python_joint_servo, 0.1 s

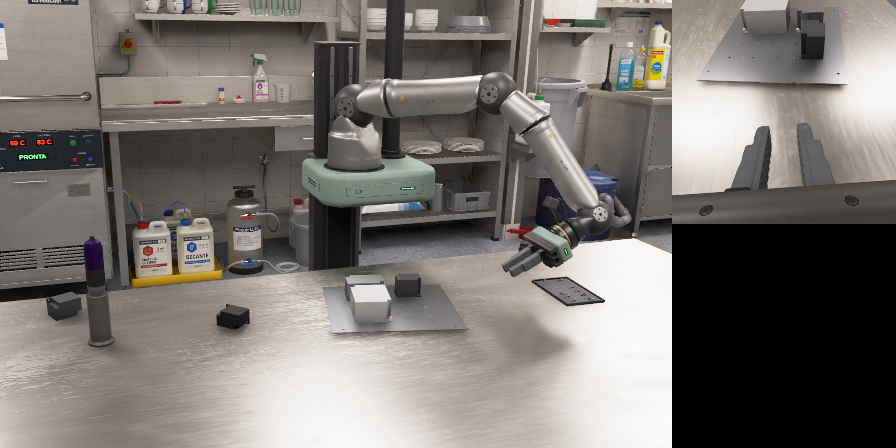R joints -41 75 -4 65 -38 89 -30, 525 199 70, -4 -88 -47, -100 5 0, 22. Torso joints 581. Base. Camera 1760 -625 595, -91 30 -29, 31 95 2
arm.servo_j([-0.710, 1.317, -0.066, 1.142, -0.664, 1.552, -0.519])
arm.gripper.move(0.022)
torso.move(0.581)
base.move(0.000, 0.000, 0.000)

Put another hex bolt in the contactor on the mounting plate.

arm.servo_j([-0.711, 1.319, -0.065, 1.139, -0.663, 1.555, -0.519])
base.move(0.000, 0.035, 0.000)
